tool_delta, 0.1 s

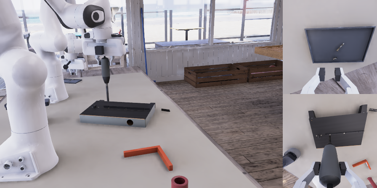R -172 223 1166, 1 100 3, 94 0 -34, 38. L -511 430 1872, 0 100 -2, -95 0 32, 20. Camera 486, -1 31 95, 100 4 0

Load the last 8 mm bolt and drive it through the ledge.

R500500499500500500462 L501514510500499500501
